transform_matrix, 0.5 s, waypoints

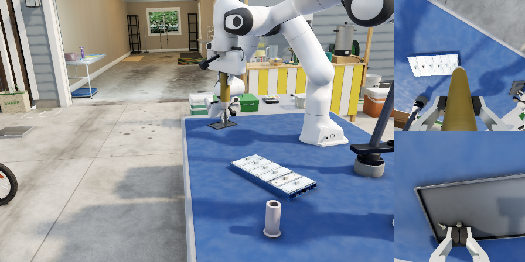R 457 -700 777, 0 0 -100, 92 39 0, 2. L 540 -103 1118, 1 0 -100, 44 -90 1, 35. Camera 710 1047 1322, -5 -94 -33, -100 6 -3
right matrix: -0.392 0.920 -0.001 0.457 0.920 0.392 0.004 -0.700 0.004 0.001 -1.000 0.777; gripper: 0.002
left matrix: 0.897 0.442 0.012 0.540 0.442 -0.897 -0.001 -0.103 0.011 0.006 -1.000 1.118; gripper: 0.035

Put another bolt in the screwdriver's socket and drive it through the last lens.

right matrix: -0.392 0.920 -0.001 0.457 0.920 0.392 0.003 -0.701 0.003 0.001 -1.000 0.792; gripper: 0.004
left matrix: 0.898 0.440 0.009 0.540 0.441 -0.898 -0.008 -0.103 0.005 0.011 -1.000 1.119; gripper: 0.025
